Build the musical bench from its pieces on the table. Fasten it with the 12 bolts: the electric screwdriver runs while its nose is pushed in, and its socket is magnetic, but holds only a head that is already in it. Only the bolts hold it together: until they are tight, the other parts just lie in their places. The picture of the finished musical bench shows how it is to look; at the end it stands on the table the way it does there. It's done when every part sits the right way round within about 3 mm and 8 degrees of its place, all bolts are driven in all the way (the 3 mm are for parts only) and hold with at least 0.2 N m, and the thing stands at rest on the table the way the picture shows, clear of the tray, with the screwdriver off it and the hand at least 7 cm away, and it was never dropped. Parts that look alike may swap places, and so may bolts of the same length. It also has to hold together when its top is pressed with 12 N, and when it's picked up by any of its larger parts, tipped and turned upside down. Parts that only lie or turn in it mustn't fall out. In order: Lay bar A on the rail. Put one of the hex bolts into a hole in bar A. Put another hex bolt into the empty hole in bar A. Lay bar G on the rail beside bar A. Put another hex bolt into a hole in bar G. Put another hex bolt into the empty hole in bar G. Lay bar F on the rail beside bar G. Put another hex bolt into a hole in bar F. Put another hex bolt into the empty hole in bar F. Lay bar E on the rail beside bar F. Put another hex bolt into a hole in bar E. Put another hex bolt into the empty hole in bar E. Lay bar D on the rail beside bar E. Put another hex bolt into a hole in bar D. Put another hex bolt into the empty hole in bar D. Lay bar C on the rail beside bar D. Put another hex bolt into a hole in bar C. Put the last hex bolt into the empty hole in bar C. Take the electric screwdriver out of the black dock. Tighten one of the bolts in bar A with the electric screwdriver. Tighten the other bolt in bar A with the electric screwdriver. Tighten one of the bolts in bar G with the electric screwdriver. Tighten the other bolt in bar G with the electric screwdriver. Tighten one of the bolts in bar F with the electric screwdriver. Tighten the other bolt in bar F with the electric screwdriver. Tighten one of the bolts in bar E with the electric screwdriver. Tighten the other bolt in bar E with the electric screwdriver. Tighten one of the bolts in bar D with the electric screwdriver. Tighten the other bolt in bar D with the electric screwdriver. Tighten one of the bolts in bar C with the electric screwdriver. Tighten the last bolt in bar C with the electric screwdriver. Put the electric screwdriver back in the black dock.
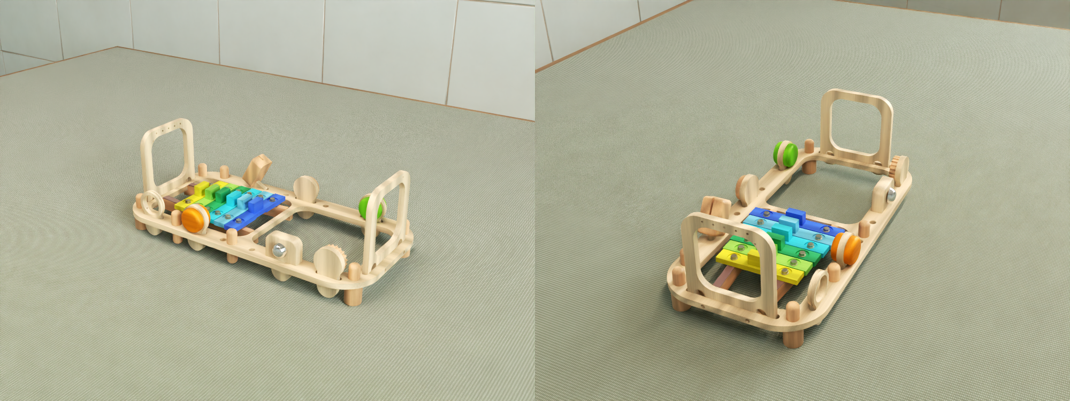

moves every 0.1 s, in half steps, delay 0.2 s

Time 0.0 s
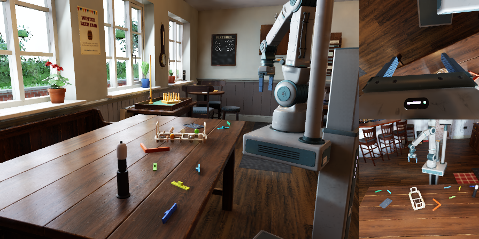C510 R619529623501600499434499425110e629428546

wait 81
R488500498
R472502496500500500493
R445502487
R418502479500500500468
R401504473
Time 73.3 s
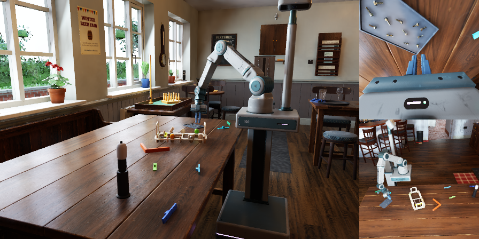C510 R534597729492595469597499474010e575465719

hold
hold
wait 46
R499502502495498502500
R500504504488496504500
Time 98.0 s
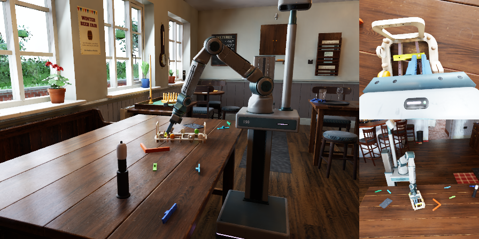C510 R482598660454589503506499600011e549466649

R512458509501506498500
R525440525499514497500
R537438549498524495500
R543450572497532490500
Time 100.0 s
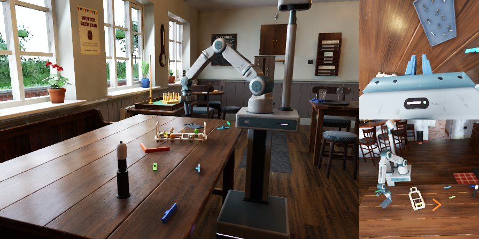C510 R519581732506597476597500523013e571464714

R526558555494526500500
R516558532497520501500
R508548514500512500500
R501532503502508501500
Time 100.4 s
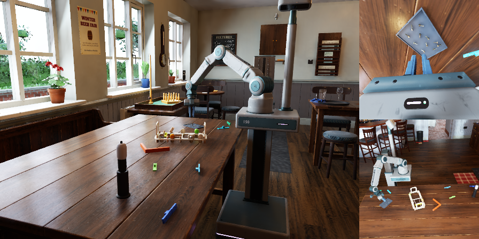C510 R526592748500594466600499498013e575476728

R498518499
hold
hold
hold
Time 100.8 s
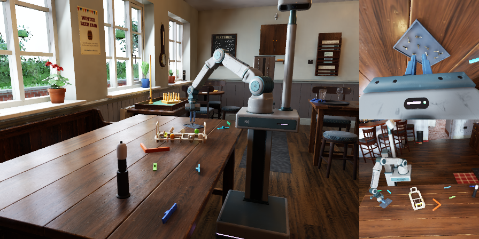C510 R526598748498594467600500493013e574479729

hold
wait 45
R502500501496500500500
R501502503491502501500
R502504507482504502500
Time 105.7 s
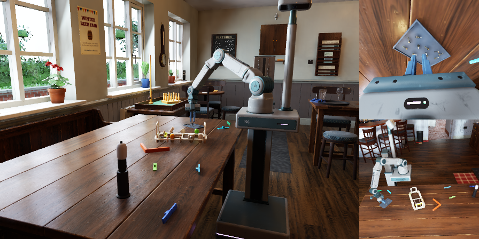C510 R526598748498594467600500493013e574479729

R501506509471504502500
R501506509464504503500
R502506507462506505500
R500504504462506505500
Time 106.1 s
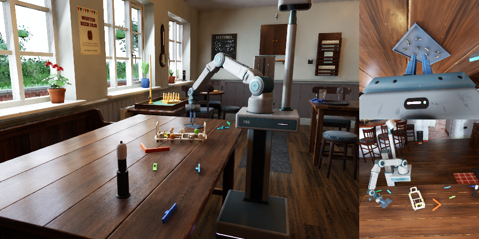C510 R526599750496586449600499491013e577489737

R500506504464506503500
R500506504469504503500
R501506503474504505500
R501504503481502504500
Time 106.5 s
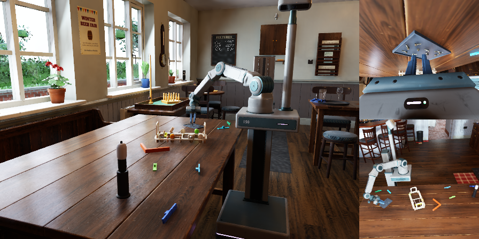C510 R526600751491570429599499487013e580504744

R501504503489502502500
R500504500493502502500
R501508498
R498510499500500500500
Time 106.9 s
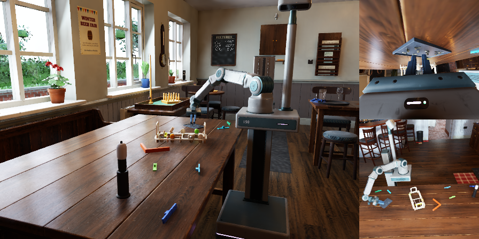C510 R526600751489563423599500485013e581511746

R498510499
R500508500
R502506501
R500506500
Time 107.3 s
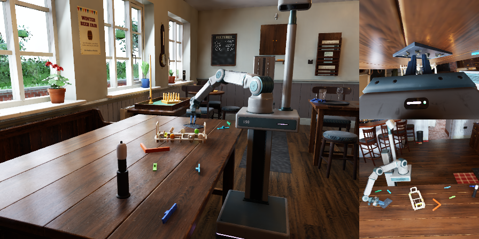C510 R526603751489562423599500485013e581513746

hold
R501502498
R501502498500500500496
R500502500
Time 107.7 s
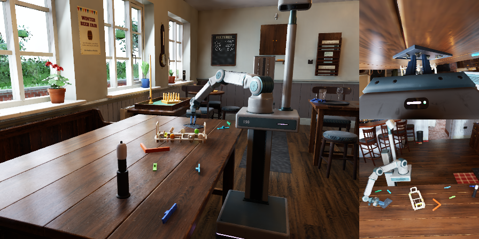C510 R526603751489562423599500485013e581514746

R499502502500500500497
R500502500
hold
hold
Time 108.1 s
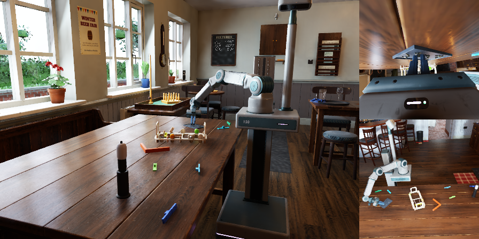C510 R526603751489562422599500485006e581514746

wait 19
R498496499
R499484497500498500500
R494466487502494501500
R486452465504486500500
R474446441509478499500
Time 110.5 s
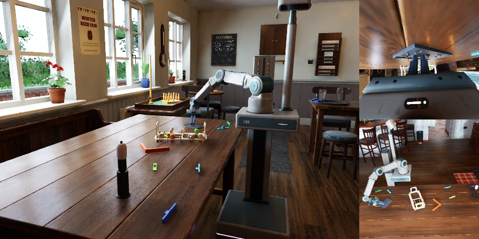C510 R526601751489562422599500486006e580511745

R466452422515470499500
R464462415525466501500
R463470413533466502500
R464474415539464504500
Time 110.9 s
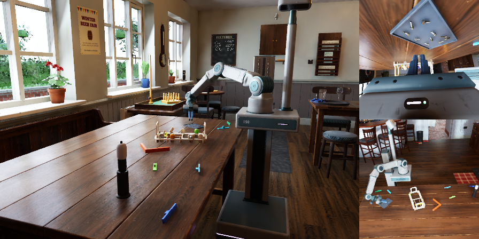C510 R521592740501567426600500501006e575499740

R467478419544462508500
R468482421548462514500
R469486424549464519500
R471488425545462522500
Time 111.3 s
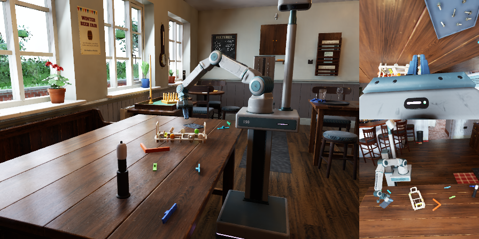C510 R513586720515587454595499530006e564475718

R470488422543462523500
R471490420542460525500
R474492417539460528500
R473492415533458530500
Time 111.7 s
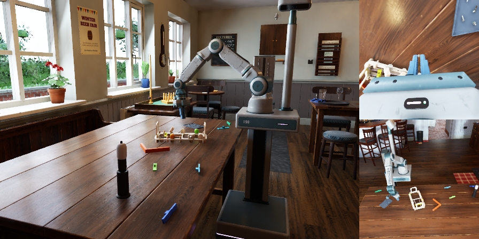C510 R508585706510598485585500553006e562463702

R471492409527454530500
R466494405523450528500
R465498403520450527500
R462500399515452527500
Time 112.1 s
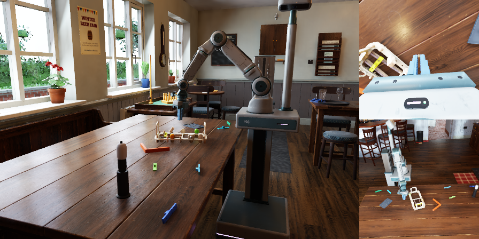C510 R500583686486598511560500580006e561453674

R461504395511454526500
R459508394507458522500
R458514402504462517500
R461518418502470511500
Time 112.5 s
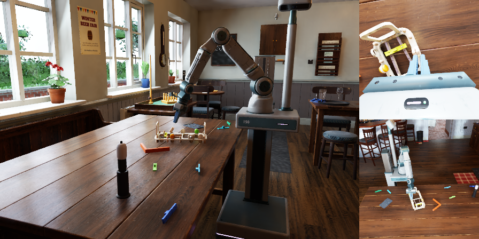C510 R492583664463592512529499596006e560453652

R468526438502478507500
R477530459501484503500
R486526480500490500500
R494518493
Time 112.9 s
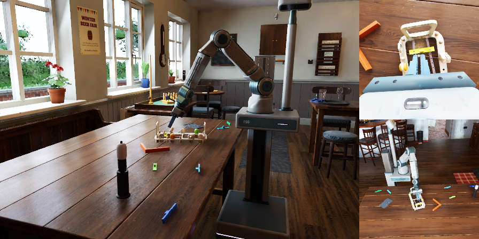C510 R484588648455589505509499600006e556460642

hold
hold
hold
hold
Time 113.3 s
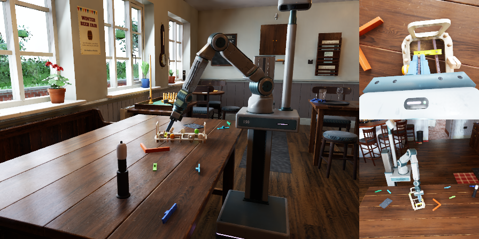C510 R483591647455589503506499600006e554462641

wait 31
R498504499
R494508500
R492512499
R492514499500498500500
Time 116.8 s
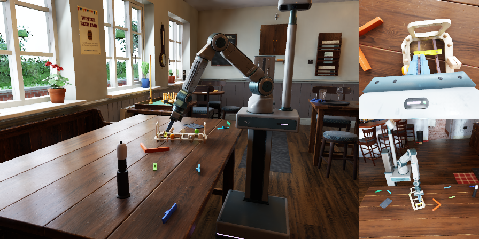C510 R483592647455589503506499600006e554462641

R494512500
R496508500
R497506501
R499508502
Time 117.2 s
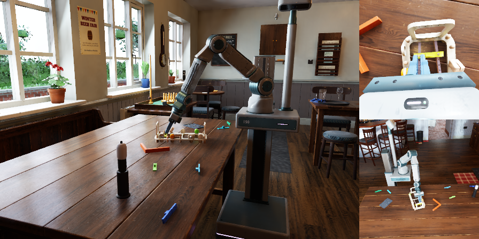C510 R481595646455589503505499600006e552465641

R500508500
R500506500
R502504501
R502504501
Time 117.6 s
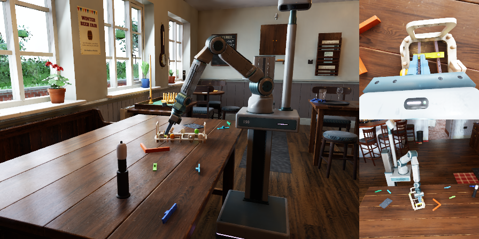C510 R481596647455589503506499600006e551466640

R502504501
R501504503
hold
R501502503
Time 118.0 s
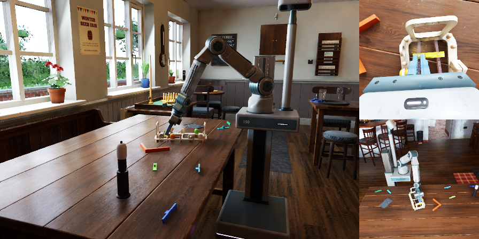C510 R481597647455589503505499600006e551466640

hold
R498502499
R499502497
R501502496
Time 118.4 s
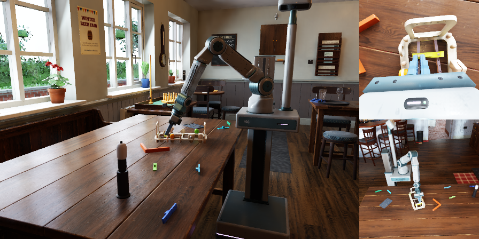C510 R481597647455589503505499600006e551466639

R503502497
R504502500
hold
R500500500
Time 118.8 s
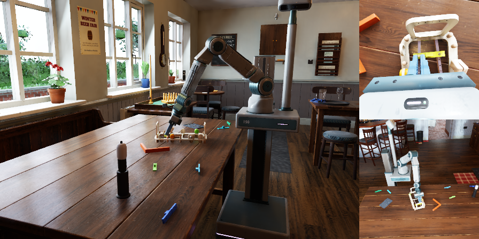C510 R481597647455589503506499600006e551467639

R498502499
hold
hold
R500500500
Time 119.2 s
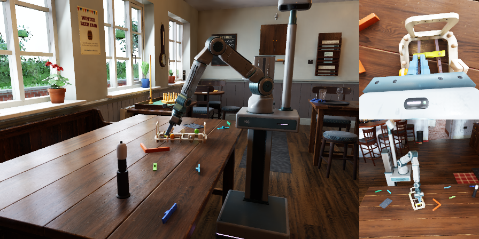C510 R481598647455589503505499600006e551467639

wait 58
R497500501
hold
R500500500500500500505
hold
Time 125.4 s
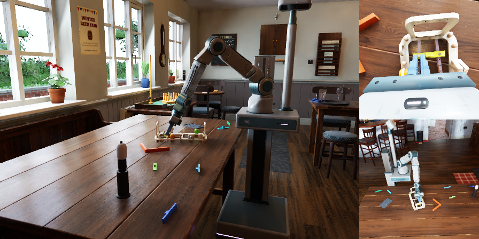C510 R481598647455589503505499600006e550467639

hold
hold
R500498500
R500486500
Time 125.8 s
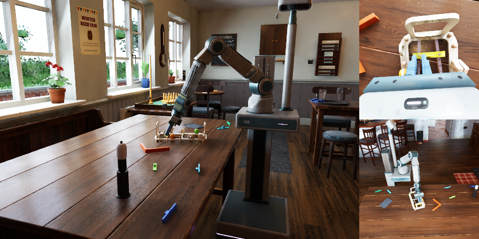C510 R481598647455589503505499600011e551467639

R503468497
R509446478
R512432451499498497504
R512434423500498494500e537456510
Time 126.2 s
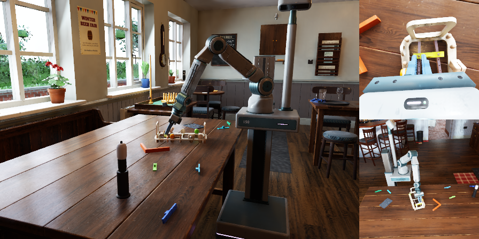C510 R481595646455589503505499600011e552464640

R510446412500498494506
R509460398500496494500
R506466395500494494505
R502470394498496493500
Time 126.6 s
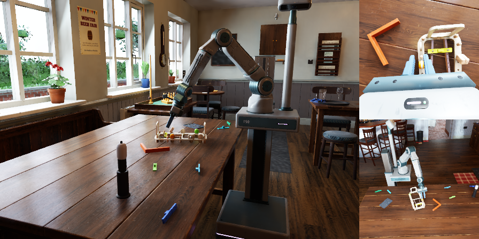C510 R484580630458591502504499600021e561455640

R501476391499496491500
R503482392499496491500
R504484394499496491500
R505488393500496494500
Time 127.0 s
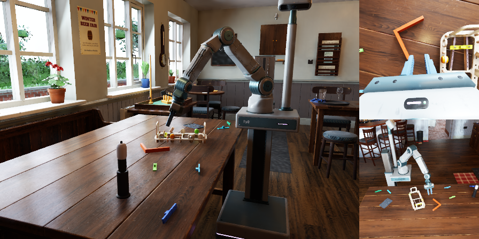C510 R485574607463593501500499600026e561457635

R505492393500494494505
R505496388500494494500
R503498392498496493500
R504504396500498494497
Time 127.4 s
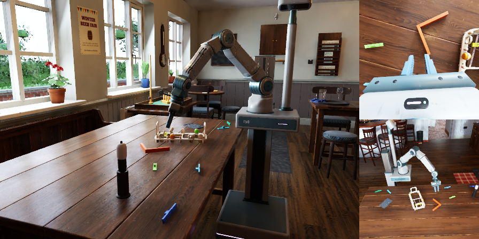C510 R486572587467595500497499600030e560461629

R507508404500498496500
R506520423499496497500
R504530446
R501530470
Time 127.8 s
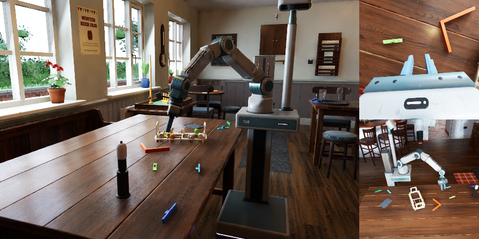C510 R487573564472596500495499600028e557471619

R499524487500500500500
R499512497
hold
hold
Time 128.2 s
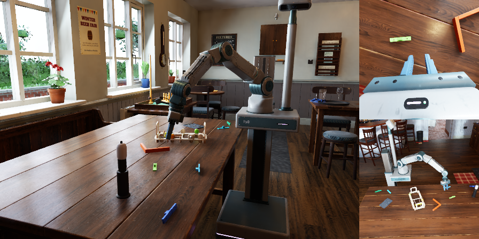C510 R487579557473596499494499600028e556478613

hold
hold
B504500500
B515500500
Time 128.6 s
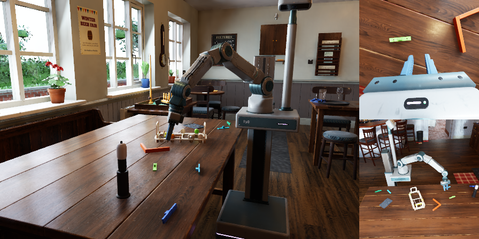C510 R487579557473596499494499600028e555478613

B531500500
B542500500
B542500500
B532500500
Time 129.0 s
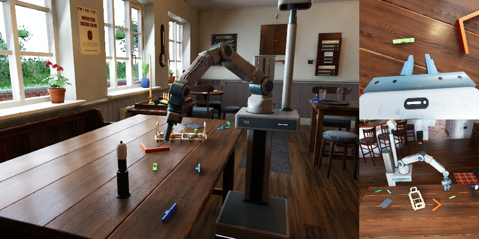C510 R484579549473596499494500600028e552478603

B516500500
hold
hold
hold
